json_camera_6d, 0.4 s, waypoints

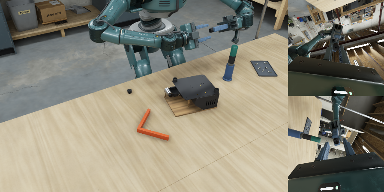R 283 -291 1218, 87 -31 39, -25 -95 -20, 44. L 320 -304 1232, -87 32 -39, 43 8 -90, 20. Base. Camera 794, 0 -78 -63
{"right": {"position": [0.283, -0.291, 1.218], "rotation": [-0.434, -0.075, 0.898, -0.249, -0.948, -0.200], "gripper": 0.044}, "left": {"position": [0.320, -0.304, 1.232], "rotation": [0.254, 0.945, 0.207, 0.431, 0.081, -0.899], "gripper": 0.020}, "base": [0.000, 0.000, 0.000]}

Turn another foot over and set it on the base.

{"right": {"position": [0.297, -0.297, 1.223], "rotation": [-0.430, -0.079, 0.899, -0.257, -0.944, -0.205], "gripper": 0.044}, "left": {"position": [0.319, -0.303, 1.232], "rotation": [0.254, 0.945, 0.207, 0.431, 0.081, -0.899], "gripper": 0.000}, "base": [0.000, 0.001, 0.000]}
